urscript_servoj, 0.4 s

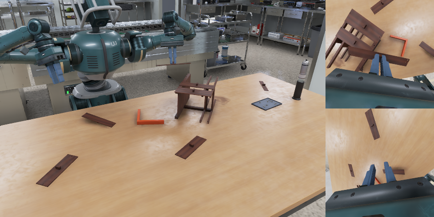R joints 122 71 -87 123 -75 94 109, 388 -269 273, 35 11 -93, -76 -55 -35, 26. L joints 126 71 -92 122 -74 94 28, 386 269 272, 33 -11 -94, -43 -90 -5, 7. Torso joints 269. Base. Camera 1414 -367 621, -78 44 -45, 49 87 0
servoj([2.1256, 1.2384, -1.5133, 2.1417, -1.3155, 1.6468, 1.9103]) # right
rq_move(196) # right
servoj([2.1994, 1.2326, -1.5992, 2.1351, -1.2894, 1.6400, 0.4908]) # left
rq_move(240) # left
set_torso([0.269])
set_base([0.000, 0.000, 0.0000])

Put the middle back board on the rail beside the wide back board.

servoj([2.1250, 1.2381, -1.5141, 2.1406, -1.3162, 1.6472, 1.9095]) # right
servoj([2.1993, 1.2324, -1.5990, 2.1356, -1.2901, 1.6385, 0.4914]) # left
rq_move(255) # left
set_base([0.004, -0.005, -0.0301])
